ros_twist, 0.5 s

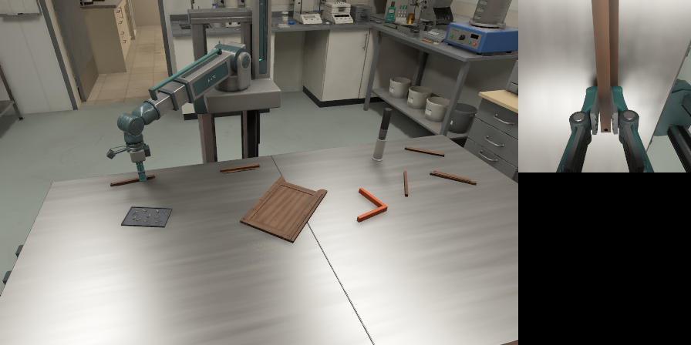R 415 -431 19, 0 0 -100, -99 -14 0, 11. Base. Camera 1616 -252 773, -81 20 -55, 24 97 0

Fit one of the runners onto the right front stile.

twist: {linear: {x: 0.026, y: 0.034, z: 0.070}, angular: {x: 0.00, y: 0.00, z: 0.38}}
gripper: {position: 0.000}
cmd_vel: {linear: {x: 0.000, y: 0.000}, angular: {z: 0.000}}
